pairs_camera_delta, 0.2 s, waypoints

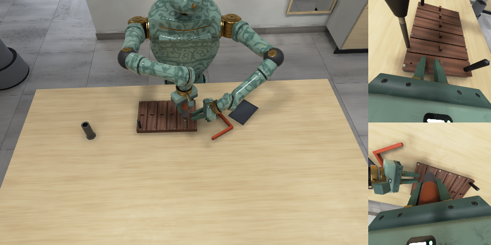R 2 -64 1266, 1 58 82, -85 43 -29, 34. L 51 -32 1416, -79 31 53, 6 -82 57, 20. Base. Camera 1190, -1 -58 -82

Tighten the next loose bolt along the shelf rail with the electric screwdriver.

R: position x=+0 y=+4 z=+4 rotation rx=-0.1 ry=+0.4 rz=+0.2 grip=-34 | L: position x=+0 y=+0 z=+1 | base forward=+0 left=+0 turn_left=+0.0
